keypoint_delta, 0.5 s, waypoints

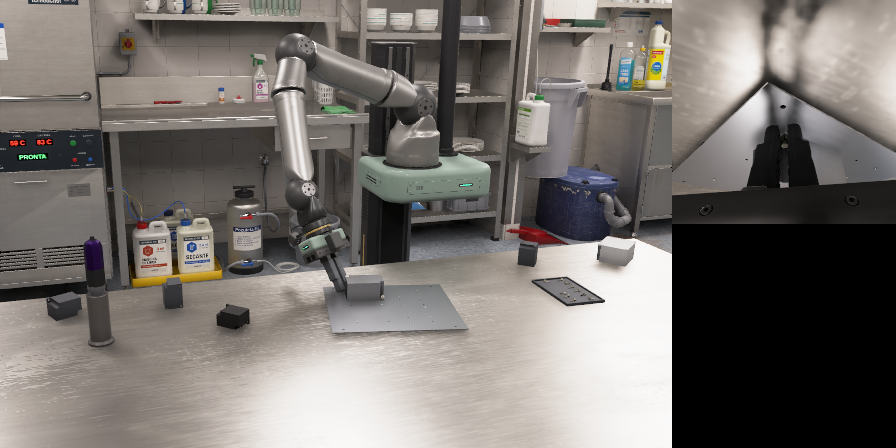R 22 572 1431, 41 84 -35, 64 1 77, 6. Base. Camera 595, 0 29 96, 100 -2 0

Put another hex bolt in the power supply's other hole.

R498499502491500487510500511
